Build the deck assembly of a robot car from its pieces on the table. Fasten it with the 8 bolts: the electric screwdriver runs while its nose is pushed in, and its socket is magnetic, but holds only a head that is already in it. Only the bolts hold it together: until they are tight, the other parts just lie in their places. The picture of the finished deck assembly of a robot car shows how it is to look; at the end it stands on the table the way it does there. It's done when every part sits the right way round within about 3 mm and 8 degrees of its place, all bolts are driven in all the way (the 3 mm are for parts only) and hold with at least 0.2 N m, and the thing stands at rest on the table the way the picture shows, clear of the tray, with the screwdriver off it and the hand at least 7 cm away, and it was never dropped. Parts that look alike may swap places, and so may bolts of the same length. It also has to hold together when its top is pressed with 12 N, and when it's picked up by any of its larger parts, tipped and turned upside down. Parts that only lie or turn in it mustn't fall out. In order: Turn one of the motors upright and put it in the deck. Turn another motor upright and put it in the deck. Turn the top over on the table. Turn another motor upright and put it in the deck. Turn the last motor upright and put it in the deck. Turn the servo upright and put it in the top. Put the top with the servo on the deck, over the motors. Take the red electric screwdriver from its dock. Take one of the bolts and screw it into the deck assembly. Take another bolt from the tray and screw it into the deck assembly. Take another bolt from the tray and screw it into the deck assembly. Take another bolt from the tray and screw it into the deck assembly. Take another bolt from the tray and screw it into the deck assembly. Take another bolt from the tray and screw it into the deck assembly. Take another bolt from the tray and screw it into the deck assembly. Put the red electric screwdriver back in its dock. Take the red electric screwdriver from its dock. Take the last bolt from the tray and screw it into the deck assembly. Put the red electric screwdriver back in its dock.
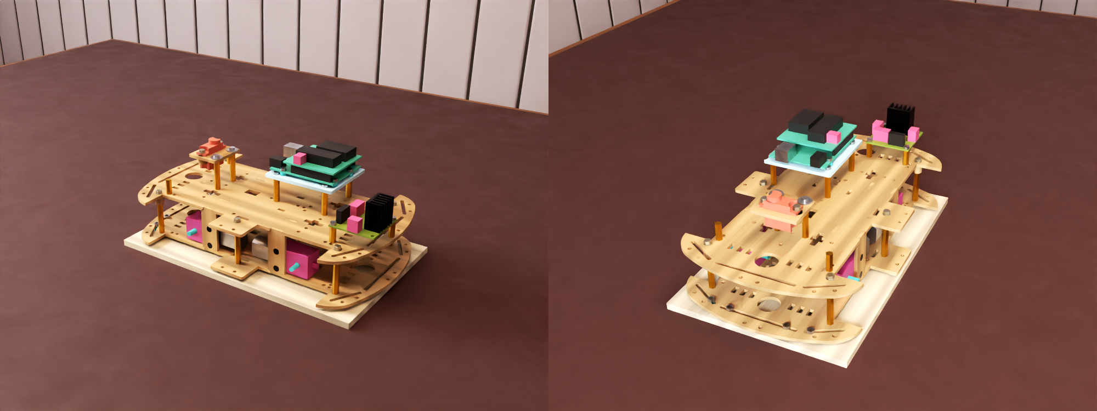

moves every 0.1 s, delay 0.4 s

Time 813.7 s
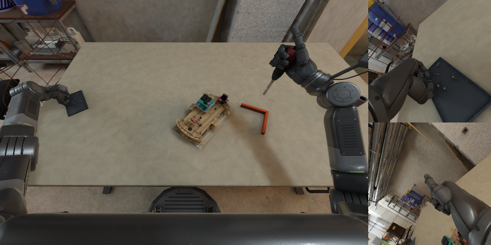C558 R568565360403491525525493597000t567594579i522535574m505529564r489529564l470556580e611608254 L347647377498600508531508405006t517468607i518438608m506457574r490460566l479461559e391589283 E500555

Lt500501501
Lt501501501
hold
L501502499t501501501
Lt500499501i500502500
Lt500499500i500502499
Lt501496499i501504498m500500498r500500498l500500498
L500501499t501494498i501506497m500500497r500500497l500500497
Lm500500497r500500497
Lt500497499m500500497r500500497l501499497
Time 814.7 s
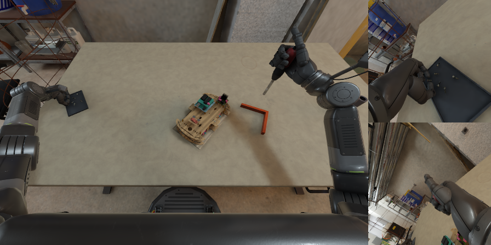C558 R568565360403491525525493597000t567594579i522535574m505529564r489529564l470556580e611608254 L347647377498600508531508405005t517467606i518439608m506457574r490460566l479461559e391589283 E500555

Lt500498500i500502500m500500497r500500497
L501500499t500498500i500502500m500500497r500500497l500499498
Lt500498500i500502500m500500497r500500497l500500498
Lt500497500i500503500m500500497l500500498
L500500500m500500497r500499497l500499498
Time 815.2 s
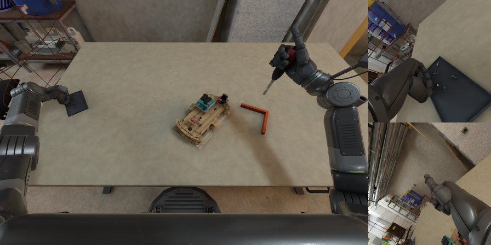C558 R568565360403491525525493597000t567594579i522535574m505529564r489529564l470556580e611608254 L347648377498600508531508405000t518461604i519445605m507457570r490460562l479460555e391589283 E500555

Lt500498500i500502500m500500497l500499498
Lm500499498r499499499
Lt501496499i501503499r499499499l500499499
Lm500499499
Li501504498r500498499
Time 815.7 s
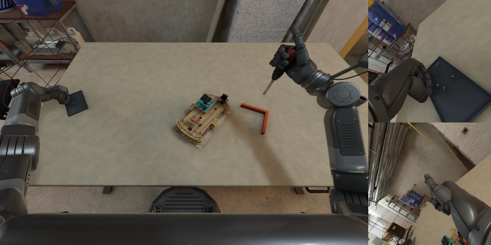C558 R568565360403491525525493597000t567594579i522535574m505529564r489529564l470556580e611608254 L347648377498600508531508405000t518460604i519446606m507457565r491459558l479459552e391589283 E500555

Lt500496498
hold
hold
hold
Le505505502
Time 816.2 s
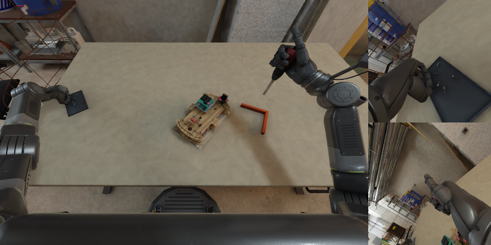C558 R568565360403491525525493597000t567594579i522535574m505529564r489529564l470556580e611608254 L347648377498600508531508405000t518459605i520446607m507455563r490458556l478458551e391589283 E500555

Lt500497499
Lt500498500i500502499
L500500499m500500501
Lt501499500m500500502r500500501l500501501
L500499499i500501499r500501502l500501502
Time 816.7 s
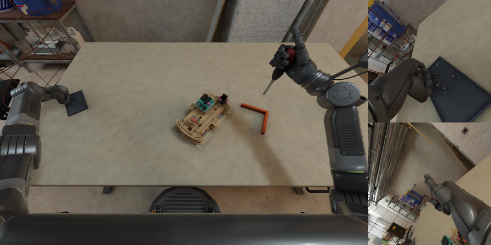C558 R568565360403491525525493597000t567594579i522535574m505529564r489529564l470556580e611608254 L347648377498600508531508405000t518459605i520446607m507455563r490457556l478458551e392589284 E500555

Lt501500500m500501502r500501503
L500498499i500501500m500501503l501501502
L500496499r500501502l501501502
L500494499m500500502
L500492499r500500501l500500501
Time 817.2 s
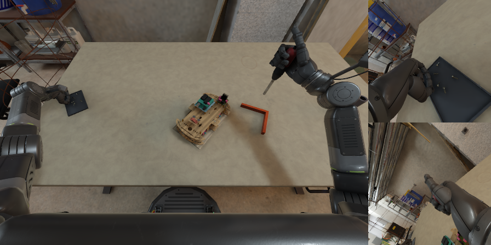C558 R568565360403491525525493597000t567594579i522535574m505529564r489529564l470556580e611608254 L347648377498600508531508405000t518459605i519446607m507455565r490458558l478459552e392590284 E500555

L501492499m500500501r500500501l500500501
L501494499m500500501
hold
hold
L500499499t499500500m500500501
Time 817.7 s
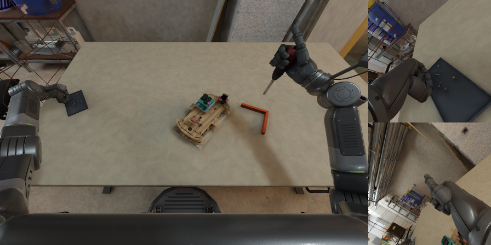C558 R568565360403491525525493597000t567594579i522535574m505529564r489529564l470556580e611608254 L347646377498600508531508405000t518460605i519446607m507456568r490459560l479460555e392590283 E500555

Lr500500501
hold
hold
hold
hold
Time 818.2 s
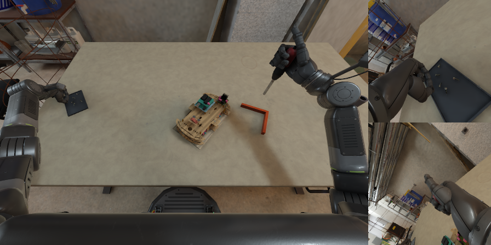C558 R568565360403491525525493597000t567594579i522535574m505529564r489529564l470556580e611608254 L347645377498600508531508405000t518460605i519446607m507456569r490459561l479460555e391590282 E500555

hold
hold
hold
hold
Lt501499500
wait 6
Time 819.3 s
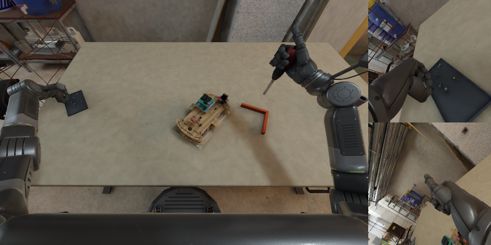C558 R568565360403491525525493597000t567594579i522535574m505529564r489529564l470556580e611608254 L347645377498600508531508405000t518460605i519446607m507456569r490459562l479460555e391590282 E500555

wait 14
Lt499500500
hold
hold
Lt500499500
hold
hold
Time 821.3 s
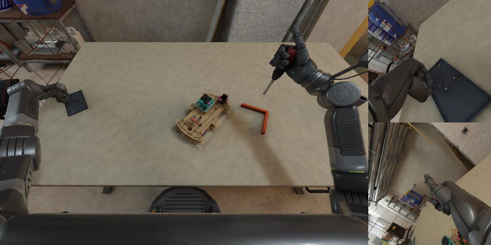C558 R568565360403491525525493597000t567594579i522535574m505529564r489529564l470556580e611608254 L347645377498600508531508405000t518460606i519446607m507456569r490459562l479460555e391590282 E500555

hold
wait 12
L501490499
L503479500
L504466500
L505457500
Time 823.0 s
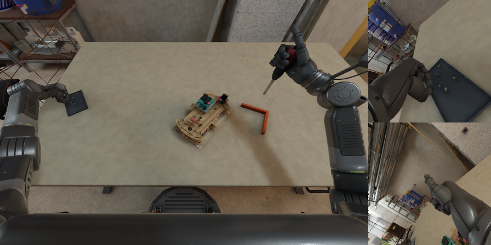C558 R568565360403491525525493597000t567594579i522535574m505529564r489529564l470556580e611608254 L347645377498600508531508405000t518459606i519446607m507456569r490459562l479460555e391590282 E500555

L510452499
L517451498
L528457498499502500500
L540466498498505500500
L550479499498508500500
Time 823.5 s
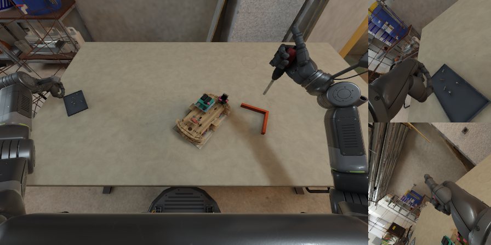C558 R568565360403491525525493597000t567594579i522535574m505529564r489529564l470556580e611608254 L348633377498600508531508405000t518459606i519446607m507456569r490459562l479460555e389589280 E500555

L554490499498509500500
L557497499498509499500
L558498498498509499500
L558497497498508500500
L557497497498508500500
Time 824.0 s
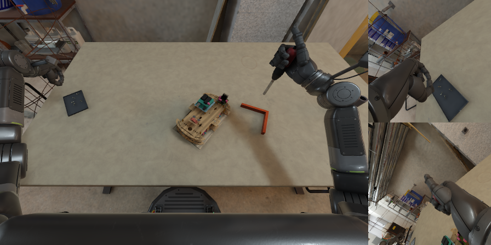C558 R568565360403491525525493597000t567594579i522535574m505529564r489529564l470556580e611608254 L364615377497600507526507404000t518459606i519446607m507456569r490459562l479460555e387589277 E500555

L556498498498508500500t501499500
L556498498498509500500
L555499498498509500500
L555500497498508500500
L554500497498508500500
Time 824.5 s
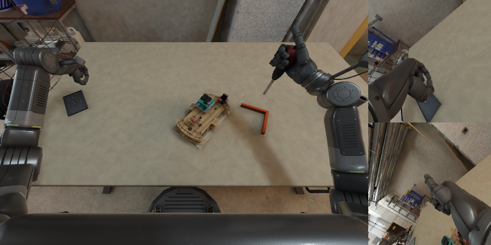C558 R568565360403491525525493597000t567594579i522535574m505529564r489529564l470556580e611608254 L393613376498600504512504401000t518459606i519446607m507456569r490459562l479460555e392595278 E500555

L556498497498508500500
L556498498498508500500
L558499498498508499500
L557499498498508500500
L556499497498508500500
